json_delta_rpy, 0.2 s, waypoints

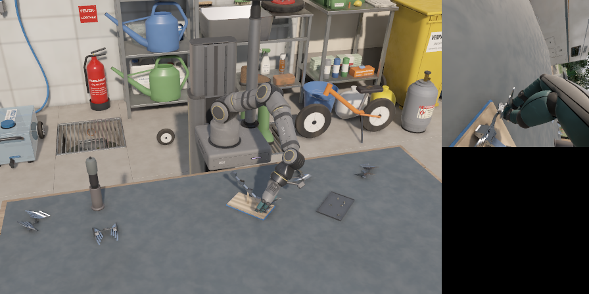R 574 -7 798, -27 -30 -92, 71 -70 1, 0, tips 13 34 104, 17 41 105, 4 45 105. Base. Camera 1788 -496 1843, -82 23 -52, 26 97 1

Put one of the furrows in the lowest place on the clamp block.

{"arm": {"position": {"x": -0.9, "y": 1.2, "z": -1.3}, "thumb": {"thumb_x": 1.2, "thumb_y": 10.6, "thumb_z": -3.8}, "index": {"index_x": -0.4, "index_y": -2.2, "index_z": -1.0}, "middle": {"middle_x": -0.6, "middle_y": -4.3, "middle_z": -2.4}}, "base": {"forward": 0.0, "left": -0.2, "turn_left": 0.0}}
